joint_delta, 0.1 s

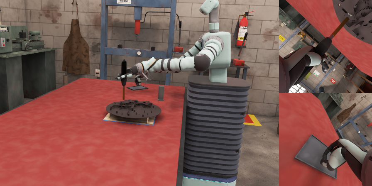R joints 48 8 -32 69 34 -124 133, 569 -126 20, 0 -1 -100, 57 -82 1, 0, tips 15 34 90, 16 45 91, 5 38 53. L joints 23 77 -26 103 15 -56 5, 566 529 215, 49 85 -16, -82 52 24, 0, tips 20 -58 97, 16 -61 105, 4 -33 103. Torso joints 242. Base. Camera 225 1936 501, 15 -96 -25, -98 -17 5

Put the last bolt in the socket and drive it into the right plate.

R469552439597512578374500t500503498i501496498m500500500 L500501500501504500500500t502485488i500513497m500502499 B500500500
